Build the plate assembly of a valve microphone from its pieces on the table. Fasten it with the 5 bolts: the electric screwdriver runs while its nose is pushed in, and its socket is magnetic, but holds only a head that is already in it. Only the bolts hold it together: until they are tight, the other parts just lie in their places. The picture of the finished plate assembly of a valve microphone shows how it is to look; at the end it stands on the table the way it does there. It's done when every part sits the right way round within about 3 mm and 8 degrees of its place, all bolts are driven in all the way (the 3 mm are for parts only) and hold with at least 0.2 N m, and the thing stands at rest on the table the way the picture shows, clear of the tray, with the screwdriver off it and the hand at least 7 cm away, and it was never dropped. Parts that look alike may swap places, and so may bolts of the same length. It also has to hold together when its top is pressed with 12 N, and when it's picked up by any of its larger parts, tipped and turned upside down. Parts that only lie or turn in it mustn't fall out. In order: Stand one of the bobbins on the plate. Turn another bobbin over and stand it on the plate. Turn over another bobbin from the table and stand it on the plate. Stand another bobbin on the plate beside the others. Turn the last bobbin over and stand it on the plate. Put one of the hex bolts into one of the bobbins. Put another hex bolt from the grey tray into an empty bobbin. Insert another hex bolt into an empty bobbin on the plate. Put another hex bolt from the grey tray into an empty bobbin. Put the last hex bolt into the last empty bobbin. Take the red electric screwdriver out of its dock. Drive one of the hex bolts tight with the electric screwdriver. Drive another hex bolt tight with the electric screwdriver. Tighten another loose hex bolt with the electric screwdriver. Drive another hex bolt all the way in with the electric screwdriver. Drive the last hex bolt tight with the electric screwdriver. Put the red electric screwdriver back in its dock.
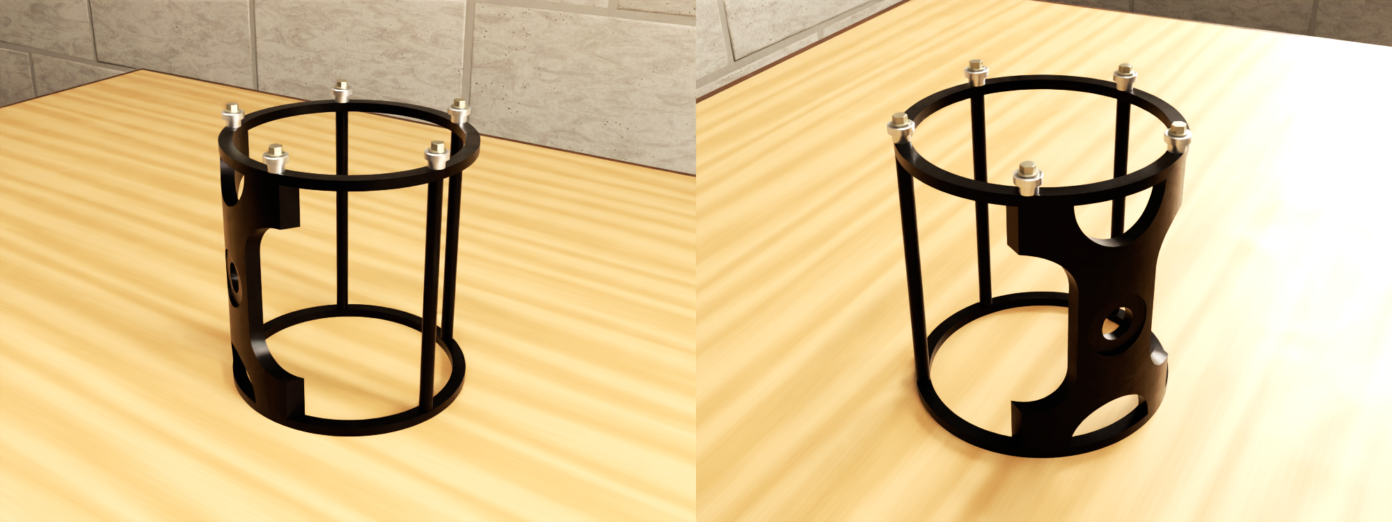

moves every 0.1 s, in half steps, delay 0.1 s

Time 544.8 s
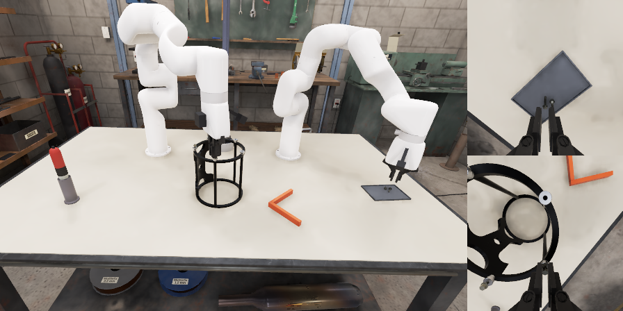C528 R489586414500600500550500413007e423505497 L659623441500600500421500562010e592505499

L491540491500504500500
L493542491500504500500
L494540494
L496534496
L500524498
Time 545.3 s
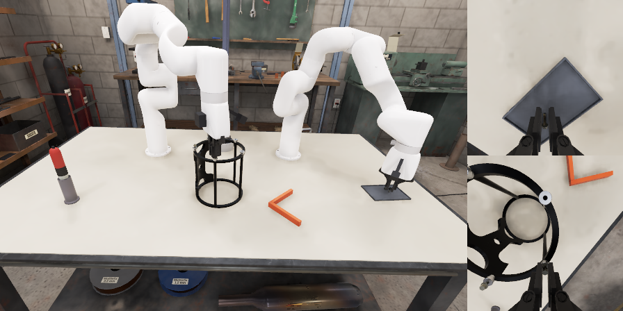C528 R489586414500600500550500413007e423505497 L657633439500600501423499564010e596508493

L500516500
hold
hold
L500500500
hold
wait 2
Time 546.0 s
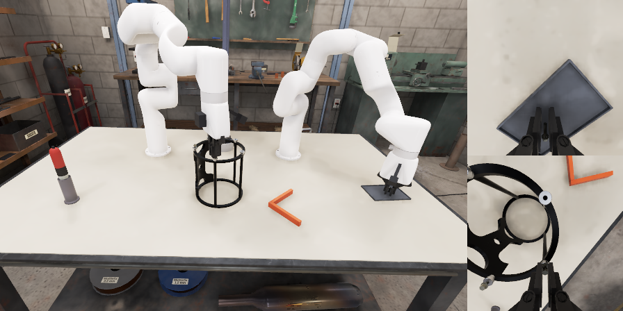C528 R489586414500600500550500413007e423505497 L657637438500600500423500564010e597509491

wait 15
L502500502
L504500504
L506500506
L505500508
L505498508
L505498508
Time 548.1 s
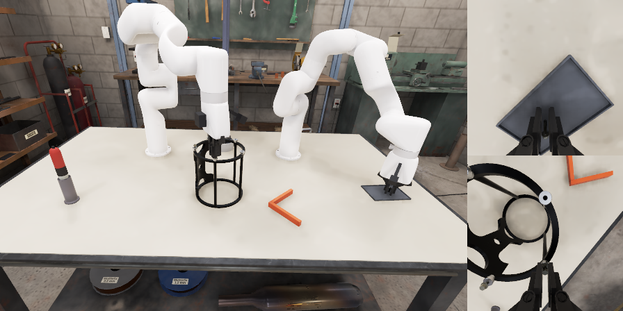C528 R489586414500600500550500413007e423505497 L658637440500600500423500564010e597509492

L506498506
hold
hold
L500500500
hold
L500500500500502500500
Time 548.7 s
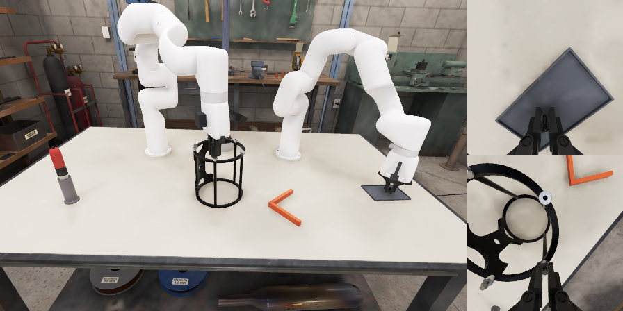C528 R489586414500600500550500413007e423505497 L659637441500600500423500564010e598509492

hold
hold
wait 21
L500504500
L498508500
hold
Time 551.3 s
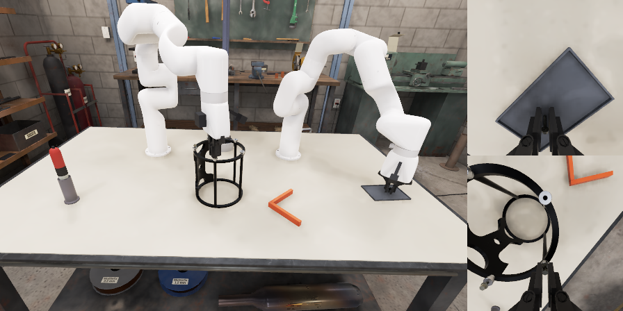C528 R489586414500600500550500413007e423505497 L659637441500600500424500565010e598509492

hold
L500504500500500500495
L500504500500500500495
L498502500500500500495
hold
hold
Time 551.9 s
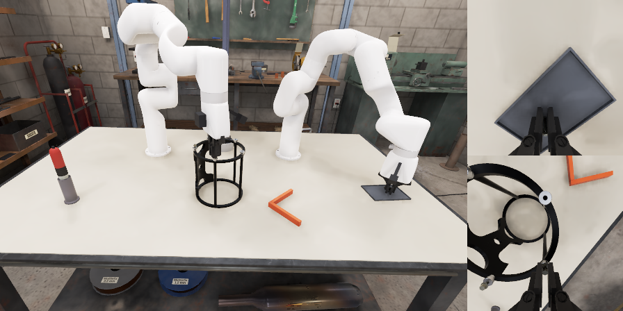C528 R489586414500600500550500413007e423505497 L659637441500600500424500565005e598509492

hold
L500502500
hold
hold
hold
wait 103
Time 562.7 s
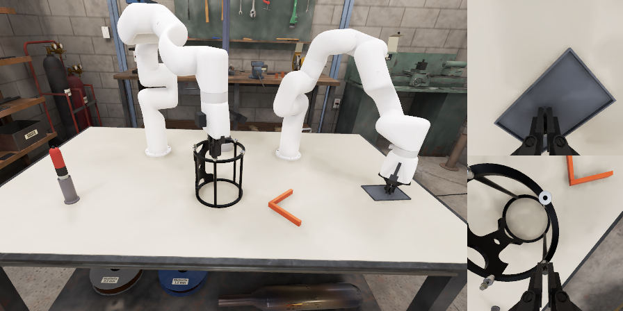C528 R489586414500600500550500413007e423505497 L659637441500600500424500565004e598509492

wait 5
R500500500500500500514
R500500500500500500506
hold
hold
hold
hold
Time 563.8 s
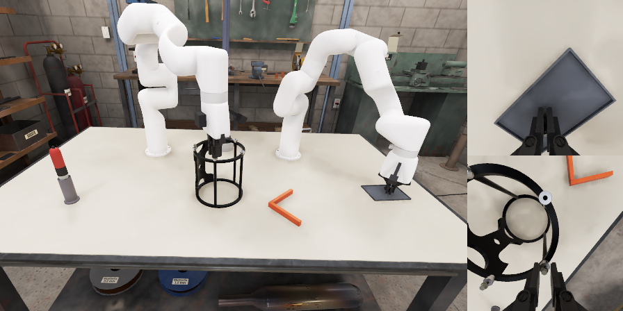C528 R489586414500600500550500413013e423505497 L659637441500600500424500565004e598509492

R500498500 L500500500
R500480500 L498482500500498500500
R502456502 L494458500500496502500
R511430511 L472438496499488508500
R522420524502502502500 L442434496501476516500
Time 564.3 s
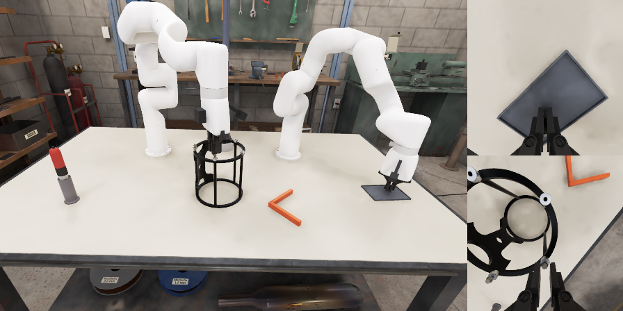C528 R489582414500600500550500413013e423504497 L658633441500600500423500564004e596507494

R534420532 L422442491503470518500
R538430537502502500500 L412448490504466522500
R536442535500502500500 L409452488506466524500
R530454528 L412454490508464525500
R524466524 L410460490510462527500
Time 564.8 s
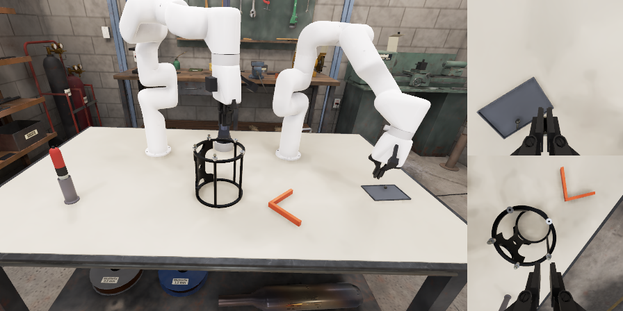C528 R497562422500600500548500412013e423504500 L637617439482598500410484540004e586502505

R515474517 L408462490512462527500
R507486509 L408464490514462527500
L410466492516462527500
R500502500 L412468492518462529500
L414468492520462529500
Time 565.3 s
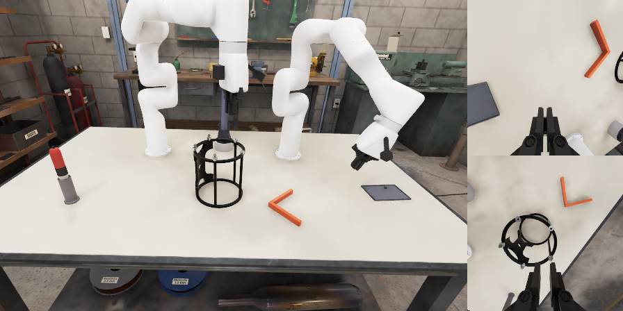C528 R501556426500600500548500412013e425504500 L613607436460592500408460503004e580501511

L414468490522462528500
L410470490524464530500
L414470490526464530500
L417466488528466528500
L415466488530468528500
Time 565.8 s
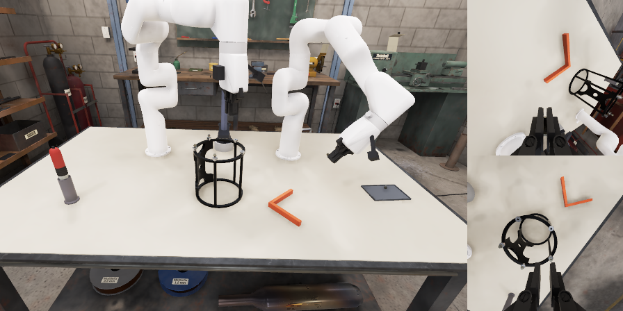C528 R501556426500600500548500412013e425504500 L590599434438578500427443462004e578500513

L414468492532468530500
L416470492532470530500
L416470492532474528500
L414470494534476528500
L416470492534476526500
